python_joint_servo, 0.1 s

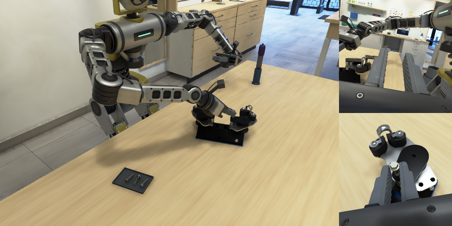R joints 77 31 -97 94 -115 20 14, 536 35 115, 44 73 -53, 86 -50 1, 13. L joints 43 88 -82 93 12 94 -131, 299 312 205, 0 -96 26, -100 -1 -4, 24. Torso joints 360. Base. Camera 919 -796 638, -55 66 -51, 77 64 0
right.servo_j([1.345, 0.548, -1.687, 1.637, -2.015, 0.352, 0.246])
right.gripper.move(0.013)
left.servo_j([0.758, 1.528, -1.438, 1.619, 0.203, 1.647, -2.291])
left.gripper.move(0.024)
torso.move(0.360)
base.move(0.000, 0.000, 0.000)

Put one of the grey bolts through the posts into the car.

right.servo_j([1.329, 0.544, -1.685, 1.630, -2.032, 0.346, 0.249])
right.gripper.move(0.000)
left.servo_j([0.757, 1.528, -1.438, 1.620, 0.203, 1.648, -2.290])
